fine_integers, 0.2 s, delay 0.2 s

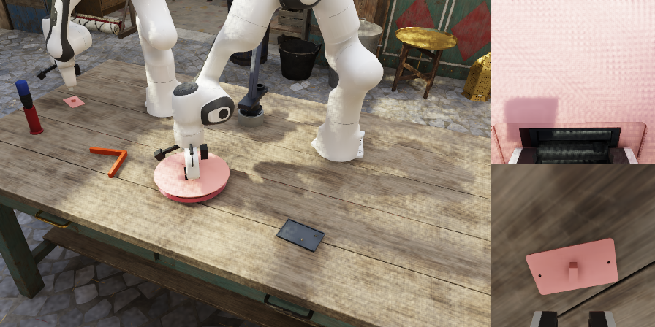R 174 -735 836, 0 -1 -100, -61 -79 1, 22. L 429 -22 808, -1 -1 -100, -83 -56 1, 48. Camera 1332 540 1603, -74 -31 -59, -40 92 2
17359,-73472,83608,29690,-10099,-7,2200,42918,-2211,80763,27627,-14707,-49,4773

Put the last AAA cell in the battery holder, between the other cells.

17310,-73508,83608,29690,-10098,-8,2200,42902,-2268,80786,27625,-14703,-43,4396
